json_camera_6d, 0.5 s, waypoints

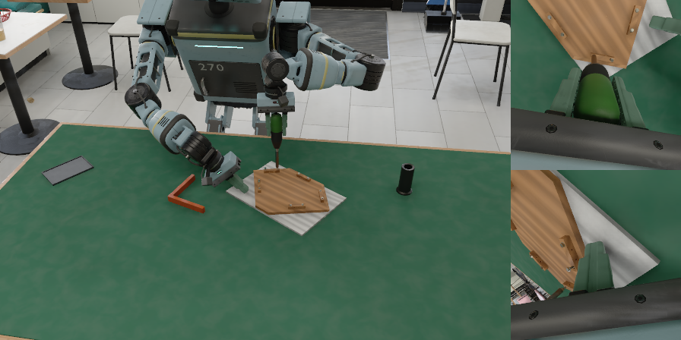R -35 58 1582, 67 61 41, -74 52 42, 0. L 66 -120 1561, 4 87 50, -100 3 3, 36. Base. Camera 1752, -4 -81 -59
{"right": {"position": [-0.035, 0.058, 1.582], "rotation": [-0.042, 0.589, -0.807, -0.740, 0.524, 0.422], "gripper": 0.000}, "left": {"position": [0.066, -0.120, 1.561], "rotation": [-0.006, 0.497, -0.868, -0.999, 0.032, 0.026], "gripper": 0.036}, "base": [0.000, 0.000, 0.000]}

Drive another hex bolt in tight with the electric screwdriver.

{"right": {"position": [-0.035, 0.062, 1.586], "rotation": [-0.042, 0.592, -0.805, -0.745, 0.519, 0.420], "gripper": 0.000}, "left": {"position": [0.066, -0.119, 1.560], "rotation": [-0.005, 0.497, -0.868, -0.999, 0.033, 0.025], "gripper": 0.023}, "base": [0.000, 0.000, 0.000]}
